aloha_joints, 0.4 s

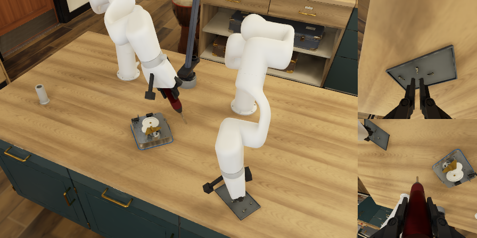R joints 27 29 20 69 11 83 42, 459 131 1066, -25 25 -94, 0 -97 -26, 36. L joints -14 32 6 103 -20 54 -52, 592 457 816, -14 20 -97, -83 -56 0, 8. Camera 1240 533 1739, -67 -31 -68, -43 90 0
[-0.251, 0.552, 0.107, 1.793, -0.345, 0.938, -0.905, 0.09, 0.479, 0.506, 0.354, 1.207, 0.196, 1.452, 0.735, 0.41]

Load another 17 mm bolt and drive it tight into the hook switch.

[-0.249, 0.574, 0.100, 1.793, -0.346, 0.919, -0.887, 0.10, 0.478, 0.506, 0.354, 1.204, 0.197, 1.455, 0.735, 0.23]
